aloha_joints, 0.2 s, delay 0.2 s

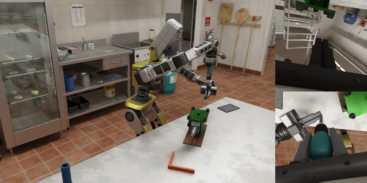R joints 119 5 -88 71 -64 102 -110, 426 29 331, 0 0 -100, -1 -100 0, 35. L joints 35 49 -47 111 -51 36 -70, 424 39 169, 17 -98 -9, 99 17 0, 2. Torso joints 330. Base. Camera 799 -1554 798, -47 81 -35, 86 51 -1
[0.607, 0.862, -0.823, 1.933, -0.891, 0.637, -1.228, 0.02, 2.073, 0.083, -1.540, 1.236, -1.113, 1.787, -1.916, 0.31, 0.330, 0.000, 0.000, 0.000]

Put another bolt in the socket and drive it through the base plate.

[0.604, 0.858, -0.818, 1.932, -0.883, 0.639, -1.233, 0.03, 2.073, 0.078, -1.540, 1.232, -1.113, 1.789, -1.916, 0.23, 0.330, 0.000, 0.000, 0.000]
